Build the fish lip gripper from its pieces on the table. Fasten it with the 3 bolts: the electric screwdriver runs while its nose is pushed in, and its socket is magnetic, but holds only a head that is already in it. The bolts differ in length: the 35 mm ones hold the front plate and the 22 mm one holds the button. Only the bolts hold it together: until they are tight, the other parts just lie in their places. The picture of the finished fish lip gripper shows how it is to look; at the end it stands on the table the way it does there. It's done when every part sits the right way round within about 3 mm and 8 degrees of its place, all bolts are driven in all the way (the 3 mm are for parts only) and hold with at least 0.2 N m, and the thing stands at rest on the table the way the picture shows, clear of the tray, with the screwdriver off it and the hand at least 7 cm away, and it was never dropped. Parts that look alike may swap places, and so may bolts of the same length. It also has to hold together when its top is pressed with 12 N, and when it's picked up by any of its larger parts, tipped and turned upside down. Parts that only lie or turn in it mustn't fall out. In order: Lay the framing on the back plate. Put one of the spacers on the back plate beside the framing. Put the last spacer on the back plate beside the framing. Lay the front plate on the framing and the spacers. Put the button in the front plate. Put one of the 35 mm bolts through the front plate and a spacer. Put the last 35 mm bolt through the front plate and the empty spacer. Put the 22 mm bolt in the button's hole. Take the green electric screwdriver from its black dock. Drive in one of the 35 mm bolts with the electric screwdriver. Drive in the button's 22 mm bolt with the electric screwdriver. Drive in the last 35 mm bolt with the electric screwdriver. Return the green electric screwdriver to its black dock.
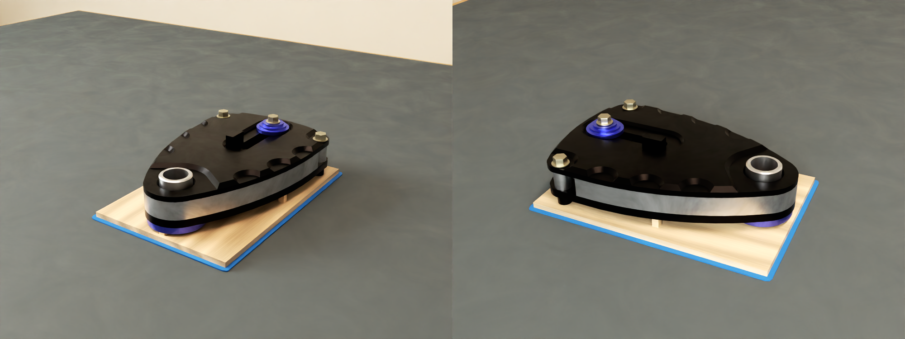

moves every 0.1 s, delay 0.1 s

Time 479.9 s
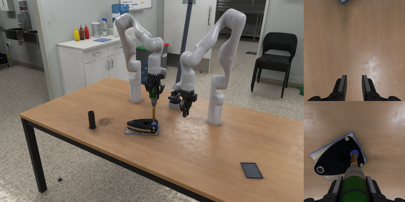C525 R503650604501600496581497442035e457551659 L549665569499600497559503580024e607539592

R500498526
R501500526
R502506520
R500510510
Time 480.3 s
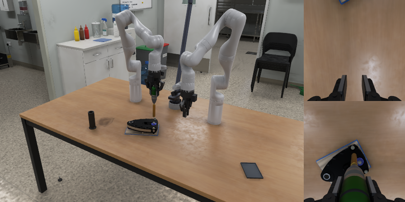C525 R503649613501600496581497442035e456546667 L549665569499600497559503580024e607539592

R499509503
hold
hold
hold
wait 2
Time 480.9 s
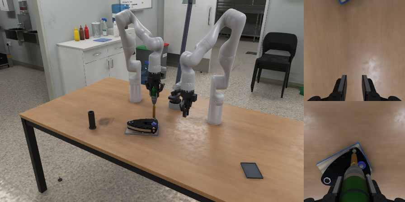C525 R503653615501600496581497442035e456546668 L549665569499600497559503580024e607539592

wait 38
R501499501
R503501504
R505503508
R505504507
R503503503
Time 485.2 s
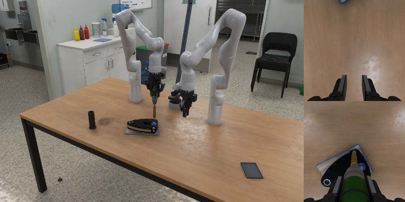C525 R504653617501600497581497442035e457546668 L549665569499600497559503580024e607539592

R501504501
R500504500
R500502500
hold
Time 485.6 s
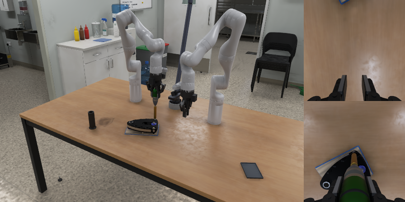C525 R505655618501600496581497442035e457546668 L549665569499600497559503580024e607539592

hold
R500499500
hold
R500501500
R500504500
R500506500
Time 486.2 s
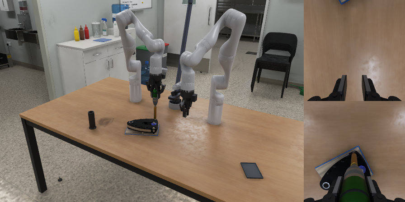C525 R505656618501600496581497442035e457546668 L549665569499600497559503580024e607539592

R500507500
R500507501
R499506501
R499506501
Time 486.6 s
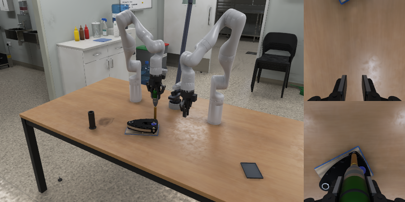C525 R505657618501600496581497442035e457546667 L549665569499600497559503580024e607539592

R499506500
hold
R499507501
R499507501
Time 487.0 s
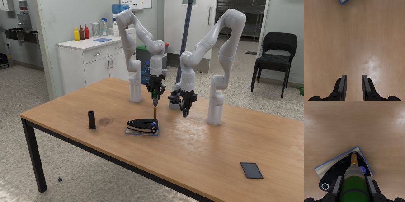C525 R505657618501600497581497442035e457546667 L549665569499600497559503580024e607539592

hold
hold
R499507501
R499507501
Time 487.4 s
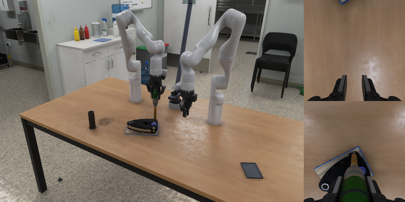C525 R505658618501600496581497442035e457546667 L549665569499600497559503580024e607539592

hold
R499507500
hold
R499507501
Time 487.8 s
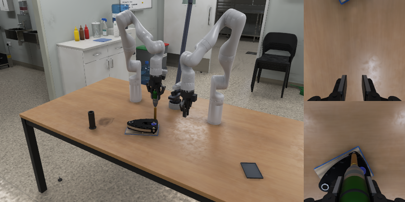C525 R505658618501600496581497442035e457546667 L549665569499600497559503580024e607539592

hold
hold
R499507500
hold
